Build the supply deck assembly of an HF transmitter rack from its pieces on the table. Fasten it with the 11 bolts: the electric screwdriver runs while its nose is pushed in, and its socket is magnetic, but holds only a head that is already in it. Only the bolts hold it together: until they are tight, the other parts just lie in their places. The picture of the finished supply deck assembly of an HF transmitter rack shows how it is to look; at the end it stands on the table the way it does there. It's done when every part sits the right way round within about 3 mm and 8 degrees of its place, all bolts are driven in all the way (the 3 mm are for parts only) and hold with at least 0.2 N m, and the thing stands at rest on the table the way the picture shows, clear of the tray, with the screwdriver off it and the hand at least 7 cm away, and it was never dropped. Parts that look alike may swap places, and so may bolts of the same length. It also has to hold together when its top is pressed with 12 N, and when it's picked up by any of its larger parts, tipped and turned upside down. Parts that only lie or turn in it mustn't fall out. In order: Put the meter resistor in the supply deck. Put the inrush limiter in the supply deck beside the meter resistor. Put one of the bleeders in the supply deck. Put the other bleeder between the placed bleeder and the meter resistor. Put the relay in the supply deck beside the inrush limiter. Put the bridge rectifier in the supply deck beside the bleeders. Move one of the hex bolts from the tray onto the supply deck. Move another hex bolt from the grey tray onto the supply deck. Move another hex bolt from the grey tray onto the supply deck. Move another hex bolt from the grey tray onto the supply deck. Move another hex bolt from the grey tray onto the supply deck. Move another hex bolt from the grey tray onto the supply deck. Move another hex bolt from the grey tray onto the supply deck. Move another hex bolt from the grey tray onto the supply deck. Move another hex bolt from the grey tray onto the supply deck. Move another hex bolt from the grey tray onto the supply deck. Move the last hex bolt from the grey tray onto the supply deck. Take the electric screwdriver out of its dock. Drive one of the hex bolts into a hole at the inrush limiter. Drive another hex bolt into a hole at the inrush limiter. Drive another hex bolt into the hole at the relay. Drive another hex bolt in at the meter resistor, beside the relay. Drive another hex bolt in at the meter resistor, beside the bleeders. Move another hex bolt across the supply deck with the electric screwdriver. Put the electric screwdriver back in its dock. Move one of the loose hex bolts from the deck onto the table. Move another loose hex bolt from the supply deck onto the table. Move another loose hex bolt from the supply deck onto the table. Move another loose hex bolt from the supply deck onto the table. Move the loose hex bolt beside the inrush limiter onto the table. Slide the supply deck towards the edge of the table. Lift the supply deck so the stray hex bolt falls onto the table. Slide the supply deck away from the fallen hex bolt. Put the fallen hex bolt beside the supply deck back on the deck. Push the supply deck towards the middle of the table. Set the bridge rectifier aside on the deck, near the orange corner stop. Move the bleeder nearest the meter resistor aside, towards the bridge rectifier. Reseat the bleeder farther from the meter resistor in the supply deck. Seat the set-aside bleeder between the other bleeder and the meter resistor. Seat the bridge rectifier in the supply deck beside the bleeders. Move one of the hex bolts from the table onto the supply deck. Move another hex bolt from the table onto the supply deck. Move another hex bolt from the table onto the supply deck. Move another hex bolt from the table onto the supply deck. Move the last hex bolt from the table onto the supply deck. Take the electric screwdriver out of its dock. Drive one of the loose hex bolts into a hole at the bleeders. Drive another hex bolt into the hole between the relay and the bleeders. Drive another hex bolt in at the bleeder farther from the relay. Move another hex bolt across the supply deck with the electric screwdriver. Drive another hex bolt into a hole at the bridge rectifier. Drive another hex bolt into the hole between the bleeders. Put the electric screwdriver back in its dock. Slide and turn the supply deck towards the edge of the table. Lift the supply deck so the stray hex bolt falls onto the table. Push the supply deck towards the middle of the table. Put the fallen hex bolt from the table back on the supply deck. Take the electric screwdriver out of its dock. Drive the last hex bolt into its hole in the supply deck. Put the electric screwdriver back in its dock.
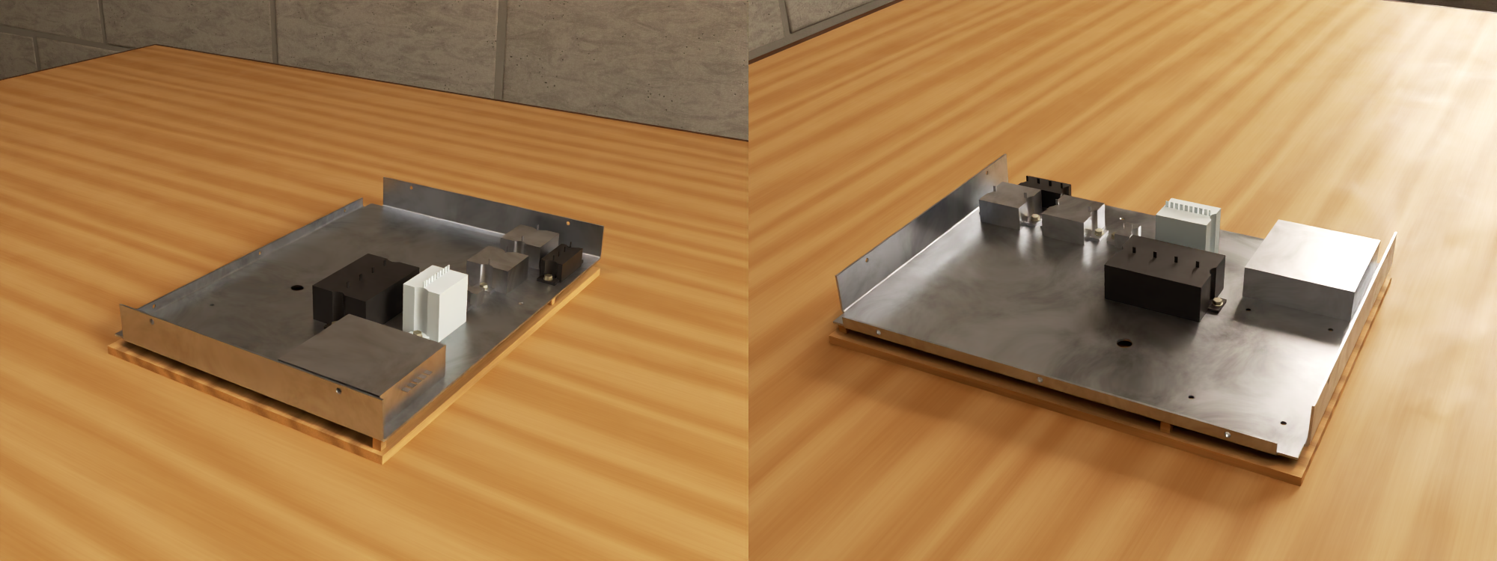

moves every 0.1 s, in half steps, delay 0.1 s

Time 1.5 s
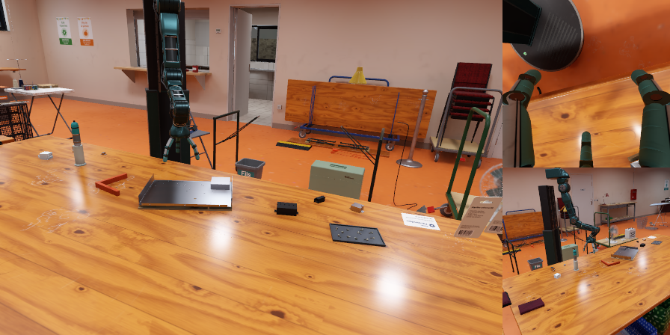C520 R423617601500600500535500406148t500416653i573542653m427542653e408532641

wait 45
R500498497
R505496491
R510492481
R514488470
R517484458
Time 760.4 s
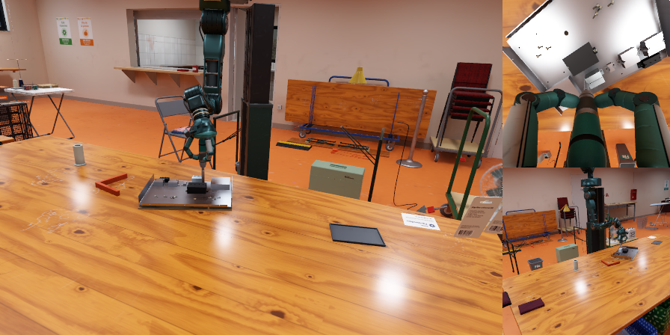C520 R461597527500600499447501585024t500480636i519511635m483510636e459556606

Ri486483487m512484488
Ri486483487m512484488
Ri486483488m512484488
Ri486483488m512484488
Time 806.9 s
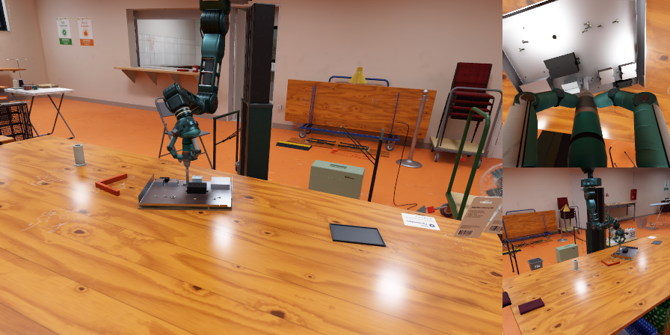C520 R446596527499600499425500567024t500479636i518511636m484509636e454554600

R500498500
hold
hold
hold
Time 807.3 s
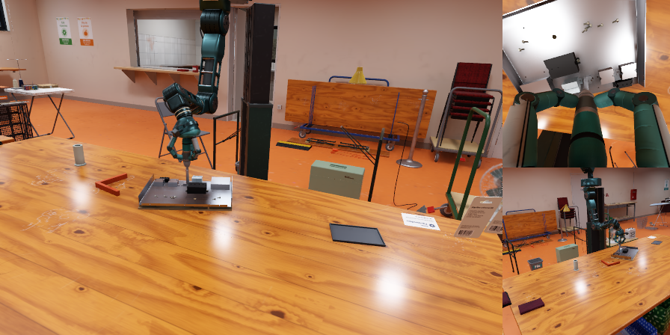C520 R446596527499600499426500567024t500479636i518511636m484509636e454554600

hold
R498500501
R498504501
R498508501
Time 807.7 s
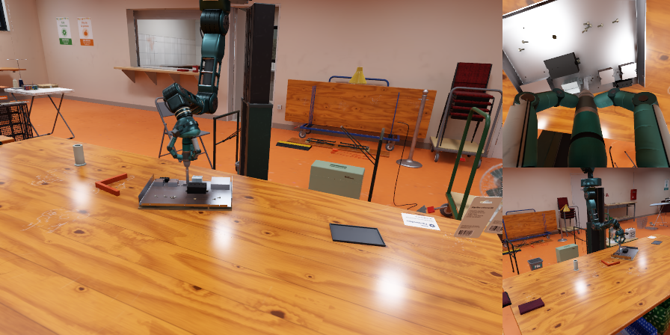C520 R446596527499600499425500567024t500479636i518511636m484509636e454554600

R500510503
R500510503
R498510501
R498510501
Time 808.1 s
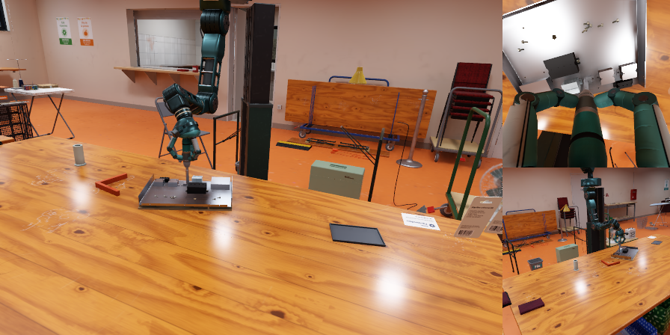C520 R446597527499600498425500567024t500479636i518511636m484509636e454554600

hold
R500510503
hold
R500510500
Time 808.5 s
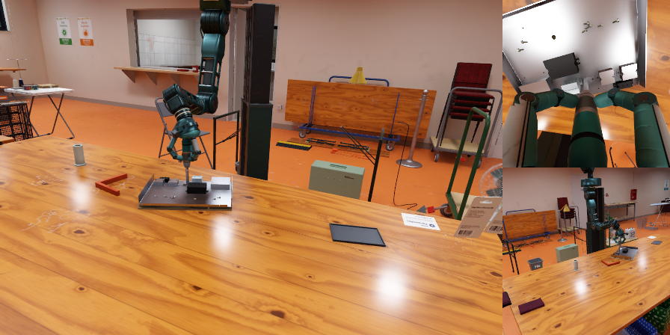C520 R446597527499600498425501567024t500479636i518511636m484509635e454554600

R500510500
R501510502
hold
hold
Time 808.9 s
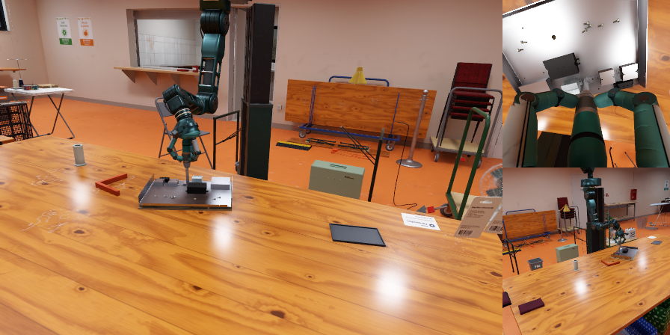C520 R446597527499600499425500567024t500479636i518511636m484509635e454554600

hold
hold
hold
hold
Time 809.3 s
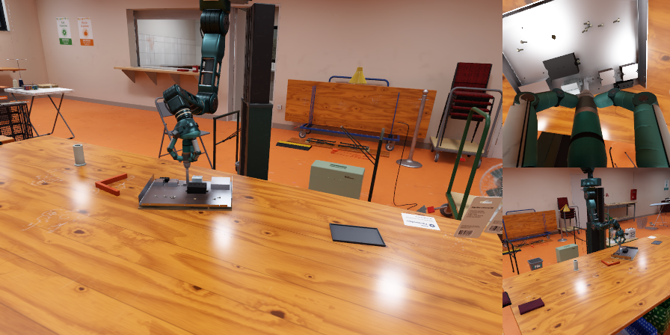C520 R446597527499600499426500567024t500479636i518511636m484509635e454554600

hold
R500506500t500513493
R500502500
R500498500
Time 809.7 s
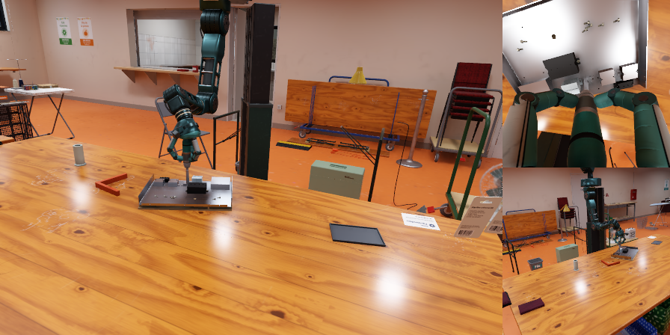C520 R446597527499600499425500567024t500479636i518511636m484509635e454554600

R500496500
R500498500
hold
hold
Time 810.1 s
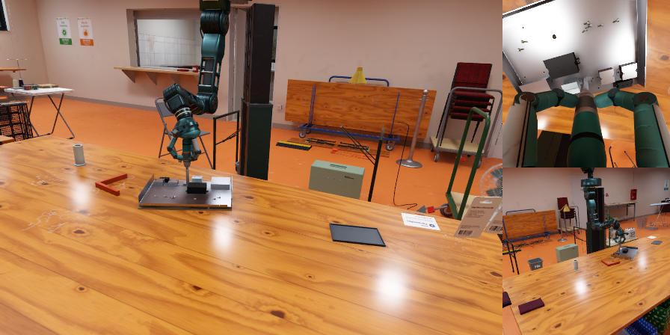C520 R446597527499600499425500567024t500479636i518510636m484509635e454554600

hold
hold
hold
hold
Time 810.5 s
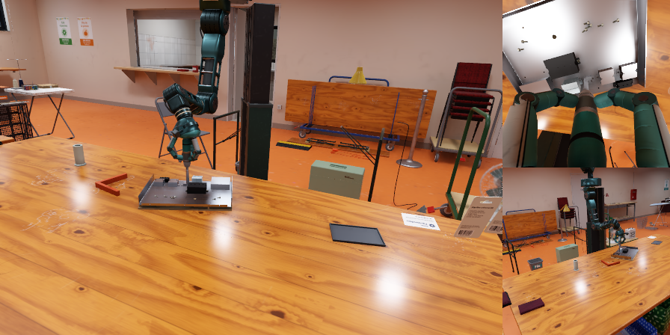C520 R446597527499600499425500567024t500479636i518510636m484509635e454554600

hold
hold
hold
hold
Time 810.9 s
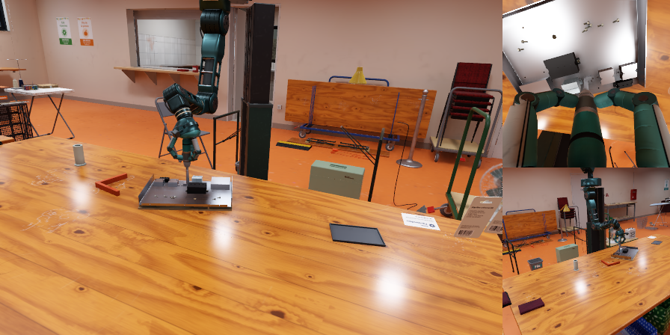C520 R446597527499600499425500567024t500479636i518510636m484509635e454554600

hold
hold
hold
hold
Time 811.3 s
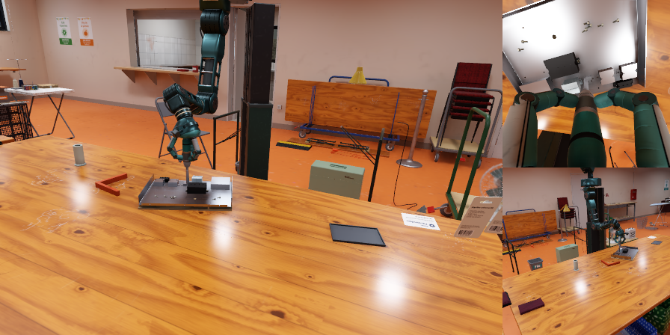C520 R446597527499600499425500567024t500479636i518510636m484509635e454554600

hold
hold
hold
hold
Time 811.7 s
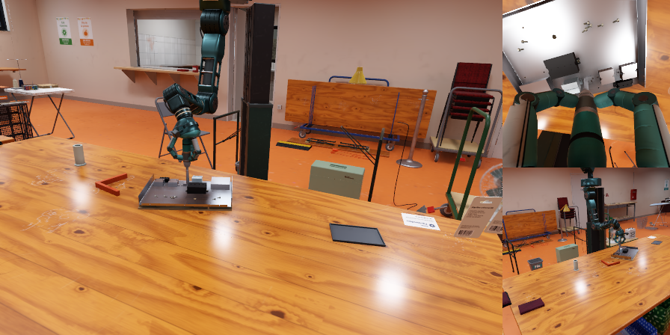C520 R446597527499600499425500567024t500479636i518510636m484509635e454554600

hold
hold
hold
hold
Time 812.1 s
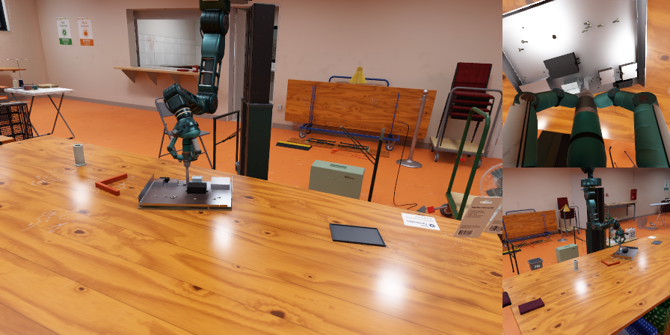C520 R446597527499600499425500567024t500479636i518510636m484509635e454554600

hold
hold
hold
hold
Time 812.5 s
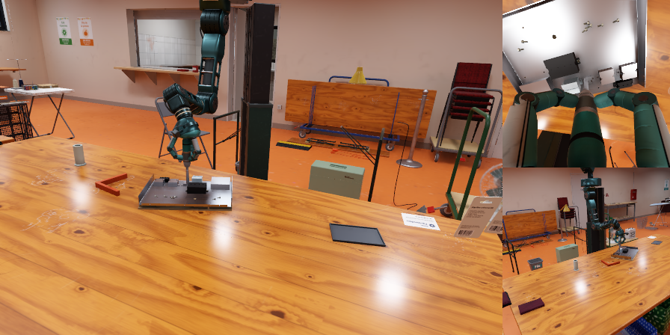C520 R446597527499600499425500567024t500479636i518510636m484509635e454554600

hold
hold
Ri480487482m518488484
Ri480487482m518488484
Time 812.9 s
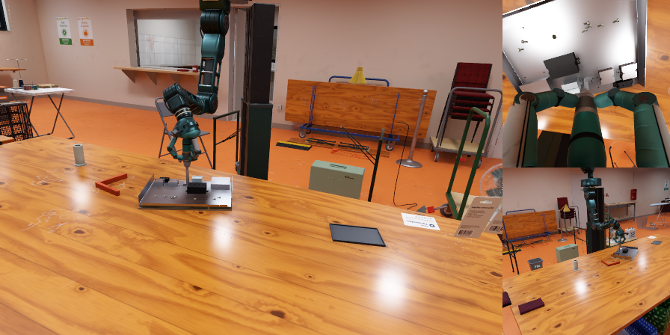C520 R446597527499600499425500567024t500479636i518510636m484509635e454554600

Ri480487482m518488484
Ri480487482m518488484
Ri480487482m518488484
Ri480487482m518488484
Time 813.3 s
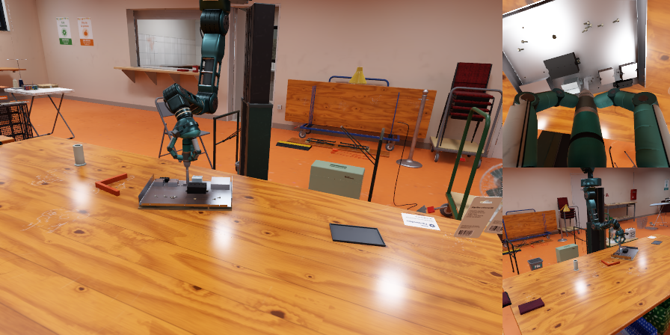C520 R446597527499600499425500567024t500479636i518510636m484509636e454554600

Ri480487482m518488484
Ri480487482m518488484
Ri480487482m518488484
R500498500i480487482m518488484
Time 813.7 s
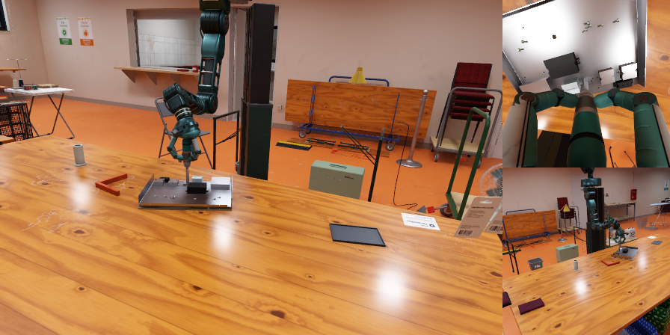C520 R446597527499600499425500567024t500479636i518510636m484509636e454554600

R500496500i480487482m518488484
R500490500i480487482m518488484
R500482500i480487481m518488483
R500472497i480487481m518488483
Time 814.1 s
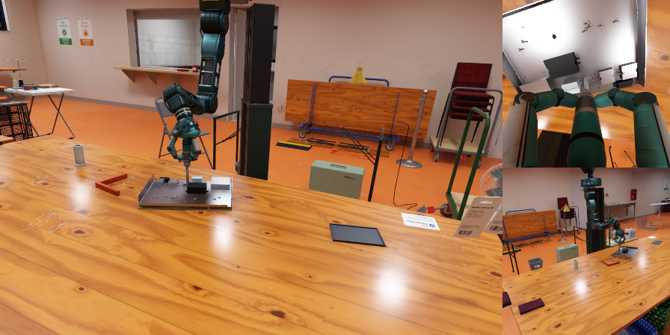C520 R446596527499600499425500567024t500479636i518510636m484509636e454554600

R502466493i480487481m518488483
R499464480500498500500i480487481m518488483
R493466464i480487481m518488483
R488474445500498500500i480487481m518488483
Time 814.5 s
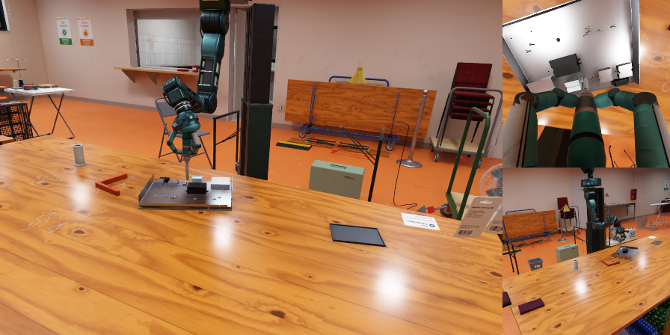C520 R446590525499600499425500566024t500479636i518510636m484509636e453553596

R483480426500496500500i480487481m518488483
R480488420i480487481m518488483
R481494427498496501500i480487481m518488483
R484498443i480487481m518488483
